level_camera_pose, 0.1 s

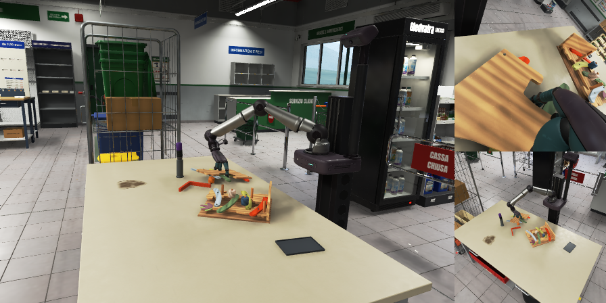R -22 542 1825, -7 100 1, 64 6 -77, 96, tips 15 -12 123, 24 105 125, 6 107 125, -10 40 66, -22 39 59. Base. Camera 573, 1 22 98, 100 -3 0
R494636706493600501564506423096t500500500i500500500m500500500r500500500l500500500 B500500500

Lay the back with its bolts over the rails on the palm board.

R495636706493600501564506423088t500510501i500495500m500495500
